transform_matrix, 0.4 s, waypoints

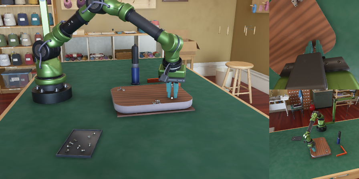R 489 -211 57, 14 31 -94, 91 -41 0, 14. Camera 200 -1078 375, 15 94 -32, 99 -16 -1
matrix: 0.390 0.910 0.142 0.489 0.856 -0.415 0.309 -0.211 0.340 0.001 -0.940 0.057; gripper: 0.014

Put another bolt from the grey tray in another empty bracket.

matrix: 0.329 0.910 0.252 0.486 0.720 -0.414 0.557 -0.216 0.611 -0.002 -0.792 0.066
